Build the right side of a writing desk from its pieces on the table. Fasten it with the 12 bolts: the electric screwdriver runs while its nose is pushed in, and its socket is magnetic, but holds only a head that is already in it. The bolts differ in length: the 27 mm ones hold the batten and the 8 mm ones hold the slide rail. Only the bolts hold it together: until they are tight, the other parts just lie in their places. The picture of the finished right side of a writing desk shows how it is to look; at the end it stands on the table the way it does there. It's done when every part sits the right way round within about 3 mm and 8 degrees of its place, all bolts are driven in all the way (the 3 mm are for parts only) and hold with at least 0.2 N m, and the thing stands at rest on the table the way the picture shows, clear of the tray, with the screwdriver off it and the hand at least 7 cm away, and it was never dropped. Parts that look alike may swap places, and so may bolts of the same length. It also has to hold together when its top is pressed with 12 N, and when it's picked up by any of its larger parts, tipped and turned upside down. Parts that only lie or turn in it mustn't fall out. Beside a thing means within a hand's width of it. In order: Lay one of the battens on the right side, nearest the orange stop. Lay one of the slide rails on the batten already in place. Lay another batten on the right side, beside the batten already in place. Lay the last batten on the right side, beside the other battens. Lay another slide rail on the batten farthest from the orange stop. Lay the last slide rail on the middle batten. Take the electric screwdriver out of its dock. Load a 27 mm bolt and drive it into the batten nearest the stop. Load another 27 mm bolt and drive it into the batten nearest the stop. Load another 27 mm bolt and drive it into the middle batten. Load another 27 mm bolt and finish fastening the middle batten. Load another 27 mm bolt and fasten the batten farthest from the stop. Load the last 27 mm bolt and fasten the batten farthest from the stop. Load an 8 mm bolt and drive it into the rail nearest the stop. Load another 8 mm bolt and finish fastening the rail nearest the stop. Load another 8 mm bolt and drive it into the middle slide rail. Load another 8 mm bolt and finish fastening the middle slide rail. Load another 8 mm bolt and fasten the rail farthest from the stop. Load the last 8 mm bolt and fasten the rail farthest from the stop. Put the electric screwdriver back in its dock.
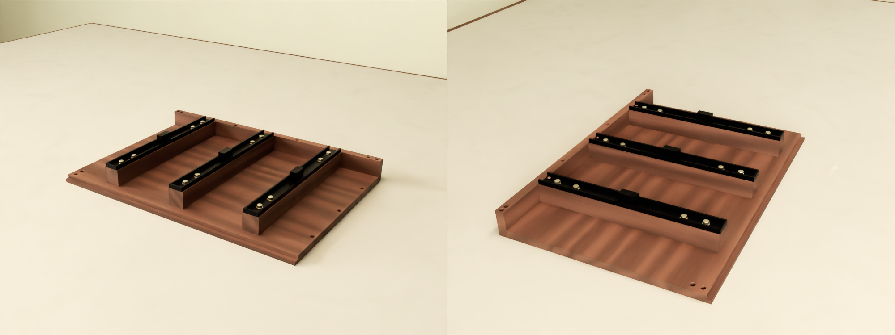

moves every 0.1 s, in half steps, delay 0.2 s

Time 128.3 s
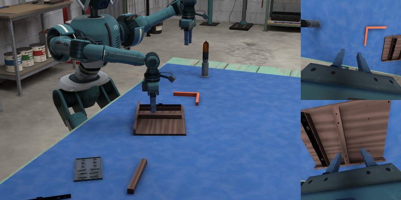C521 R501669657499600499508499400060e426602660 L549623765498600497461497408038e542588837

R417484445500476500500
R417484443500476502500
R419486441500476502500
R421486443500476500500
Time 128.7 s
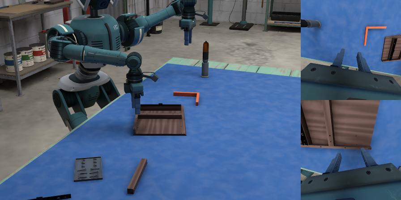C521 R483665644499600500527500404060e408600653 L549623765498600497461496408038e542588837

R417486443500476500500e430496496
R417486443500474502500
R421486445502476502500
R428486448502478500500
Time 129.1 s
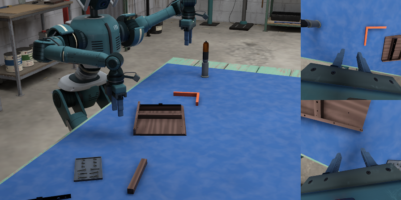C521 R464662632499600499545500411060e391600651 L549623765498600497461497408038e542588837

R438488456500480500500
R454490469498486502500
R473494482500492502500
R488498492500496500500
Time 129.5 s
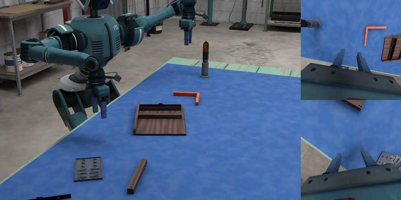C521 R448659621500600500560500420060e379601652 L549623765498600497461497408038e542588837

hold
hold
hold
hold
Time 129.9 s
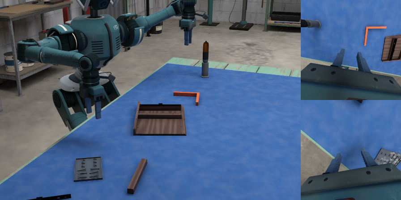C521 R445658618499600500563500422060e377601653 L549623765498600497461497408038e542588837

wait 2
B500499501
B500497503
B501494505
B502490507
B502488508
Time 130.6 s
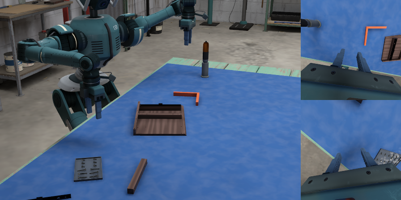C521 R445658618499600500563500423060e377601652 L548623765498600497461497408038e541588837

B502485510
B502483513
B503480515
B503478517
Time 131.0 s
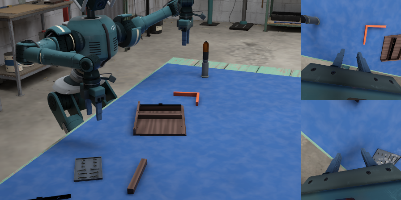C521 R446658614499600500565500424060e377601647 L545623764498600497464496407038e536588835

B504476519
B504474520
B504472521
B504470522
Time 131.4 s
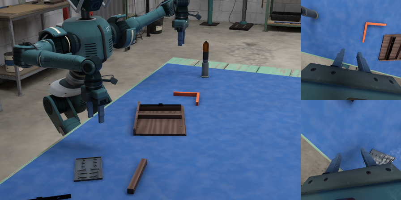C521 R449658607499600500570500428060e378601637 L539623763498600497469496405038e527588833

B505468524
B506466525
B506465526
B506464527
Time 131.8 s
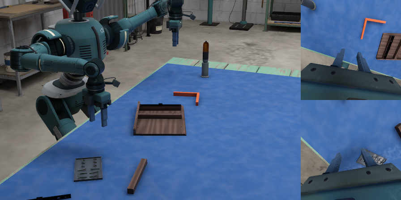C521 R452658598499600500574500433060e379601623 L531623760498600497476496403038e514588830

B506464528
B506462529
B506461529
B506461529
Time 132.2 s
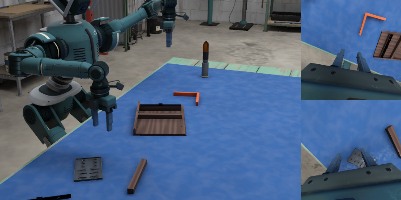C521 R458658588499600499580500440060e383601607 L523623756499600497484496401038e500588824

B506461529
B506462529
B506462529
B506463528
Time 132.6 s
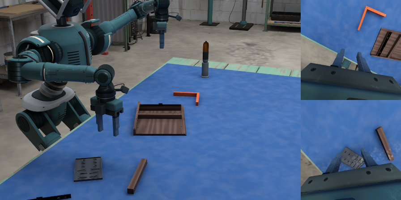C521 R464658578499600499585500447060e388601590 L514623751499600497493496400038e485588817

B506463528
B506463527
B506464526
B505466526
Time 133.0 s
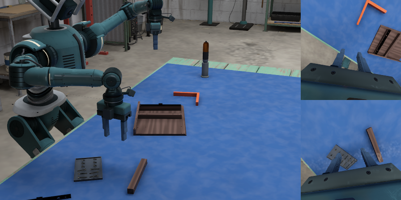C521 R471658569499600499589500455060e394601574 L505623745499600496502496400038e471588808

B505468525
B505470523
B505471522
B504473520
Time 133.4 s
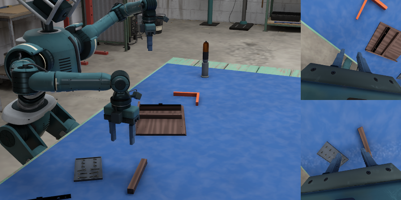C521 R478658561499600499593500462060e401601560 L498623740500600496510496401038e459588800

B504475519
B503477517
B503479516
B503482514
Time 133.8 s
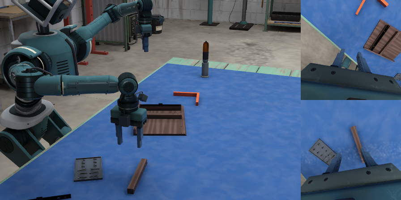C521 R484658555499600499595500468060e408601549 L493623735500600496516497401038e450588792

B502484512
B501487509
B501490507
B501493506
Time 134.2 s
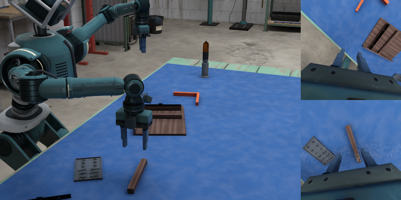C521 R488658551499600499596500472060e412601542 L490623731500600496520497402038e444588787

B501496504
hold
hold
hold
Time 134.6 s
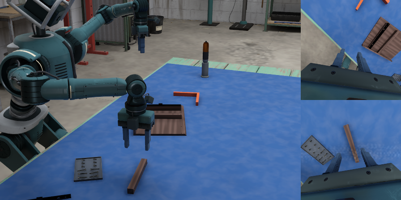C521 R490658550499600499596500473060e414601539 L489623730500600497522497402038e441588784

hold
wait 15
R500502500500500500474
R501512504500498500500
R504526510500496500500
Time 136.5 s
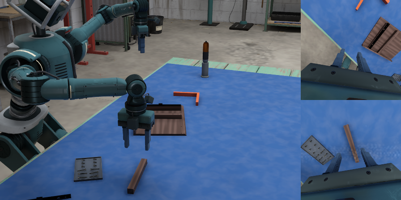C521 R490658550499600499596500473060e414601539 L489623731500600496522497402038e442588784

R507546517500494500500
R508562521500494500500
R509562519500494500500
R508552513500494500500
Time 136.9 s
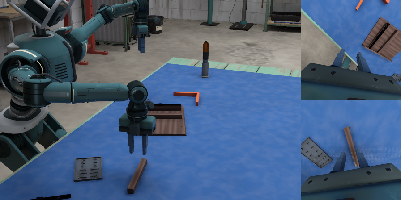C521 R491666553499600499597500477034e416603539 L489623731500600496522497402038e442588784

R505534507
R501518504
R500506502
hold
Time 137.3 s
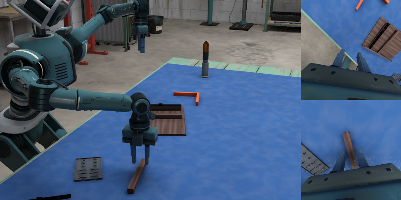C521 R492676556499600499598501480034e419607540 L489623730500600496522497402038e442588784

hold
R500500500
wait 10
R500502500
R498506500
R498512500
R498516500
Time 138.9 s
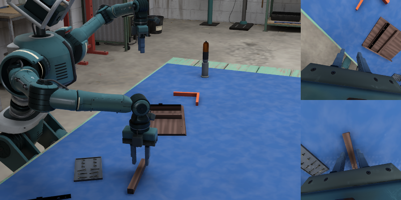C521 R492677556499600499598501480034e419608540 L489623731500600496522497402038e442588784

R500518500
R500520500
R500518498
R500516500
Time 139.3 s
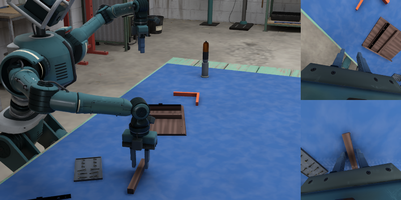C521 R492680556499600499598501479034e419609540 L489623730500600496522497402038e442588784

R500510500
hold
R500502500
R500502500500500500466
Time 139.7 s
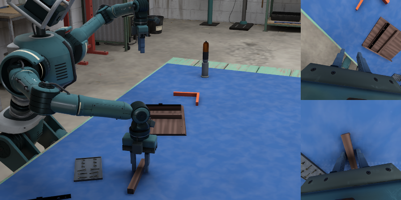C521 R492683556499600499598501480034e420610541 L489623731500600496522497402038e442588784

hold
hold
hold
hold
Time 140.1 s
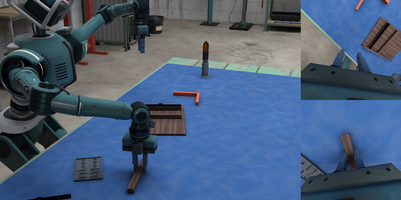C521 R492683556499600499598501480020e420610541 L489623731500600496522497402038e442588784

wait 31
R500498500 L499500496500500500505
R500492500 L501502484496500499500
R500484500 L502506467489502498500
R500472500 L504512440483502497497
R500460502500498500500 L504516418475502496500
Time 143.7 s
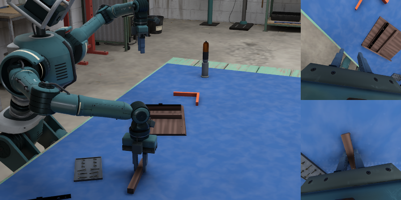C521 R492683556499600499598501480020e419610540 L489623729500600495522495402043e442588784

R500454512502492500500 L505518402471502495500
R501454528506484499500e498478500 L508520393468502493500e523494482
R498460549512470498500 L509520391466504492500
R496468572518456497500 L510518393466504494500
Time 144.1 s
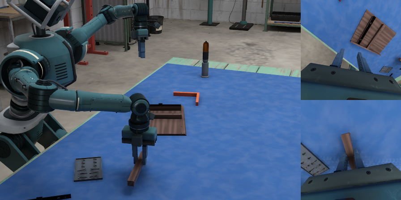C521 R492675557500600500598500482020e418607540 L490627712503598478520478404040e446587781

R495472588522446498500 L508520393466502494500
R494472596526440498500 L510520393466502494500e532502474
R495472598527440493500 L509520391466504492500
R497472598527442489500 L507518391468502491500
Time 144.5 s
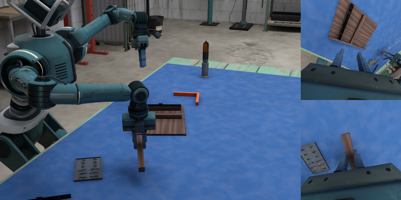C521 R491667572500599512599498513020e419605541 L492632688507589456516455412040e453587776

R497474600526442487500 L505514402468502493500
R495474602527442483500e523504514 L506510416473502495500
R495474602527442481500 L506504442479502496500
R495472600529442479500 L506498466485502496500
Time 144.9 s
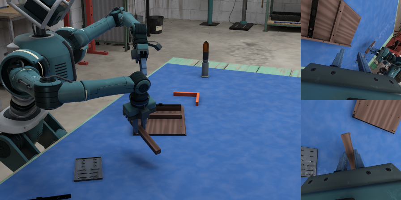C521 R490660594497595531583484554020e424607543 L493636665509576436511435425040e461588768

R493474601528446477500 L504496489
R493472599528448475500 L500496500
R491472599529448471500
R492474595531452468500e524518520
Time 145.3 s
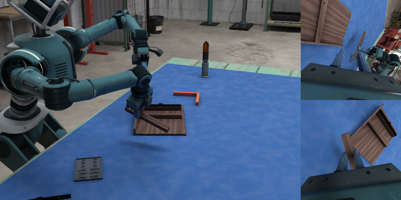C521 R488654616495587549548459578020e429609547 L494636656510568428509427432040e464590765

R495476588529456471500
R498478580524462474500
R498484557517472481500
R500488533512484488500
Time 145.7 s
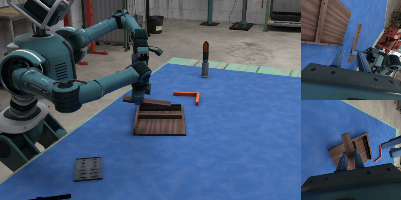C521 R486648637492576565506435576020e436614552 L494636657510568428509427432040e464590765

R498494514
hold
R500500500500500500500
hold
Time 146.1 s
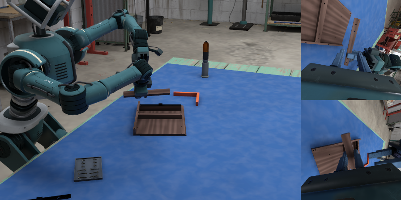C521 R486646646490570571488429569020e439616556 L494636657510568428509427432040e464590765

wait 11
L500500500500500500494
L501504496
L502512489
L505522481
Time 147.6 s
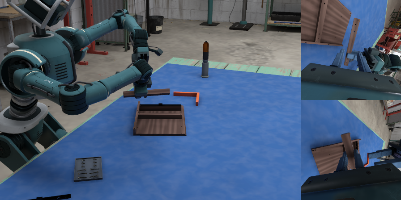C521 R486646646490570571489429569020e439616556 L494636657510568428509427432036e464590765

L508530474
L506530475
L504524479502498500500
L503520481e510492476
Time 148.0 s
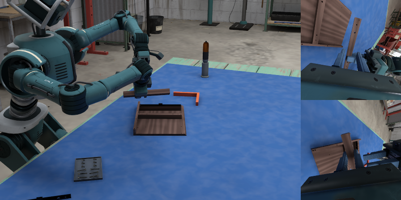C521 R486646646490570570489429569020e439616556 L495640653510568428509427432034e467591761

L501516484
L502514487
L502510489
hold
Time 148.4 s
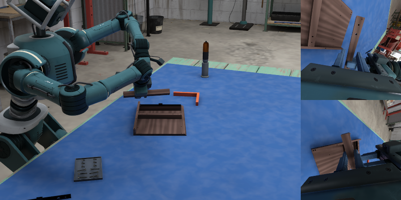C521 R486646646490570571489429569020e439617556 L496645648511569429510428432034e470590756

hold
L500500500500500500466
hold
hold
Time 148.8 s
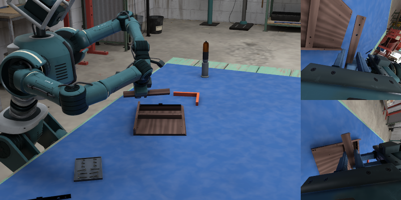C521 R486646646490570571489429569020e439617556 L496647647511569428510428432034e470591755

hold
hold
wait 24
R500500500500500500518
hold
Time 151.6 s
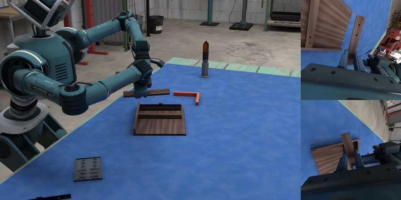C521 R486646646490570571489429569020e439617556 L496647647511569428510428432018e470591755

hold
hold
hold
hold
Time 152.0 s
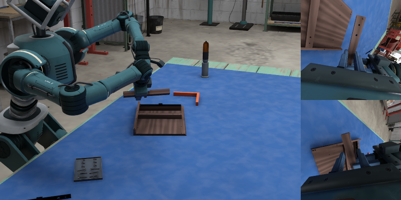C521 R486646646490570571489429569038e439617556 L496647647511569429510428432018e471591755

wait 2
R499496496
R500488488
R502480477
R502470467498500500500 L500502500
R500466455494500499500e483474483 L504504499504502499500
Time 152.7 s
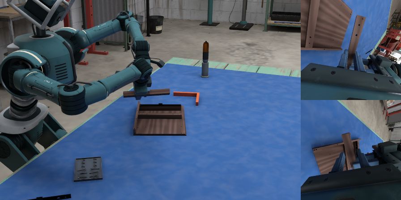C521 R486644644490570570488429569038e438616555 L496647647511569428510428432018e471591755

R491468439488504500500 L510514496514504502500e512492474
R479474425484506499500e462468466 L515526493529506501500
R469478414478508500500 L525536492543510503500
R464476411471508499500 L532536488553512503500
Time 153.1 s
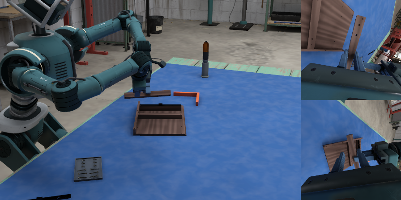C521 R485637633492575566490434574038e434612551 L497649647509575434509434426018e472589752

R462482409469508499500 L537544490560512504500
R462482411470508501500 L537544492557512502500
R462482407470510501500 L533540492551512503500
R462482407469510499500e447476477 L525532494541508501500
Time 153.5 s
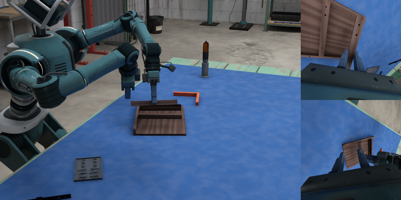C521 R477633613496587549494451587038e423605543 L505658644502595469502469405018e477587731

R462482411469508499500 L516526497526506499500
R461480413469508499500 L508520499512504500500
R458480412469510499500 L504514499
R458482410471510499500 L500508500
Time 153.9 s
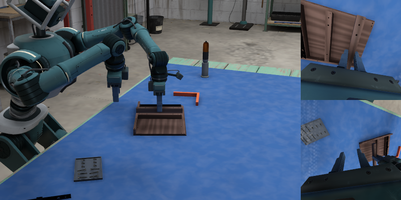C521 R468629593499596528501472596038e412601538 L510664643499600495496495400018e478591710

R463482415474508501500
R467484425476506500500e464494490
R477488447482504501500
R485492470488504502500
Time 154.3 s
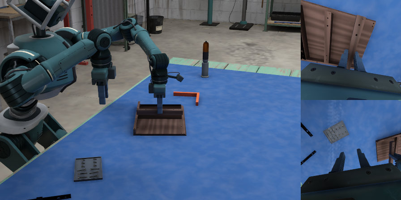C521 R459625574502600508508492599038e401600534 L510665643499600495495495400018e478592708

R494496487494502501500
hold
R500500500
hold
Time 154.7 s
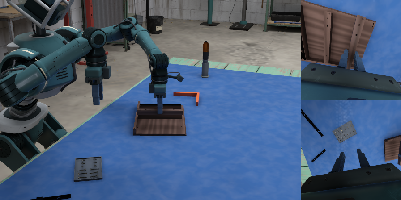C521 R456623568501600501510499600038e397599533 L510666643499600495495495400018e478591708

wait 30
L500508500502500500500
L502518500
L504532497
L503544495502500500500
L501544494
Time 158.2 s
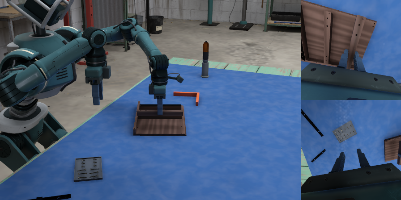C521 R456623568501600501510499600038e397599533 L510667643499600496495496400018e478592707

L501540496
L500528498
L496516499
L496506499
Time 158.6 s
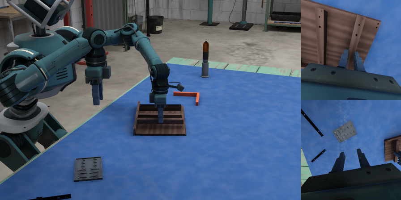C521 R456623568501600501510499600038e397599533 L510677642500600497495497400018e479598705

L496504501
L496504501
hold
L500504500
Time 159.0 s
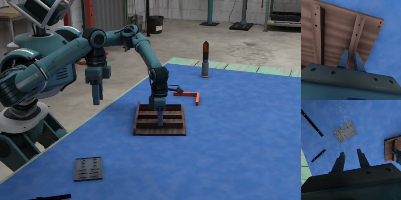C521 R456623568501600501510499600038e397599533 L510679642500600497495497400018e479599705

L500506500
L500506500
hold
L500502502
